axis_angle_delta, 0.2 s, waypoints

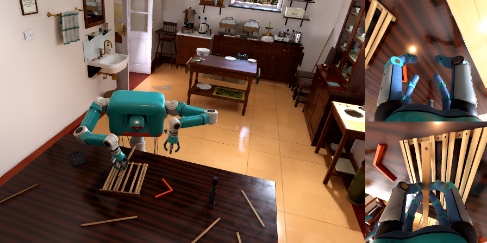R 527 -47 908, -1 33 -95, -85 -50 -17, 16, tips 0 -15 122, 15 0 121, 0 14 122, -15 0 122. L 352 265 934, 0 -5 -100, -99 17 -1, 50, tips 0 32 123, 32 0 123, 0 -32 123, -31 0 123. Base. Camera 1946 164 2069, -87 9 -49, 5 100 8

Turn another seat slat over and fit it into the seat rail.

right position: 0.7 -0.3 -1.6; rotation: -0.96 -0.10 0.27 11.1; gripper: 0.1; thumb: 0.0 1.5 -0.9; index: -2.1 0.1 -1.3; middle: 0.0 -2.1 -1.3; ring: 2.2 0.1 -1.4
left position: 0.0 0.5 -0.5; rotation: 1.00 -0.02 -0.01 2.6; gripper: 5.0; thumb: 0.0 0.0 0.0; index: 0.1 0.0 0.0; middle: 0.0 0.0 0.0; ring: 0.0 0.0 0.0
base: 0.0 0.0 0.0
